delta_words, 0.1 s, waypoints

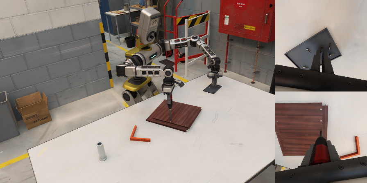R 124 788 1260, 0 100 0, -34 0 -94, 32. L 548 953 1710, 1 100 -2, 100 0 6, 6. Base. Camera 982, -5 49 87, 99 11 0

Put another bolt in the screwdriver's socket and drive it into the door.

R right 1 tipaway 0 close 32 L down 11 near 1 tipaway 0 open 2 B499500500
